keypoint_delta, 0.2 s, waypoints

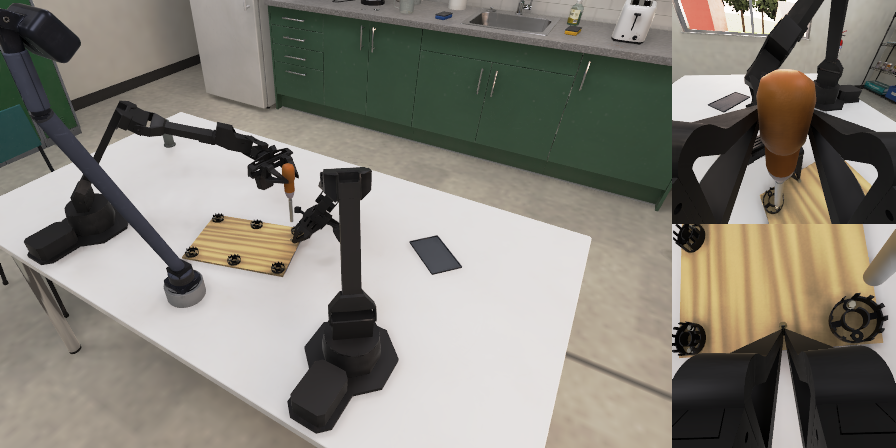R -116 850 1007, -55 83 -2, 27 20 94, 2. L -125 668 1064, 70 16 -70, -71 0 -71, 37. Camera 1633, 0 62 79, 100 0 0

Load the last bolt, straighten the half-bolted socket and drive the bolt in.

R500500500502501504499499495 L507507499503501504496501497
